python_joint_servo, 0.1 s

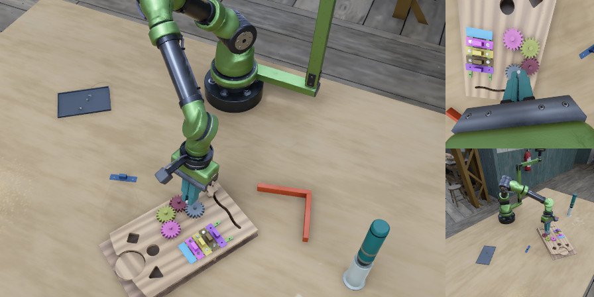R joints 34 43 64 109 -75 68 -133, 419 78 76, 14 -8 -99, -18 -98 6, 6. Camera 936 397 993, -57 -26 -78, -42 91 0
arm.servo_j([0.591, 0.745, 1.112, 1.895, -1.310, 1.183, -2.313])
arm.gripper.move(0.006)

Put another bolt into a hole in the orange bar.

arm.servo_j([0.604, 0.804, 1.178, 1.878, -1.334, 1.145, -2.570])
arm.gripper.move(0.000)
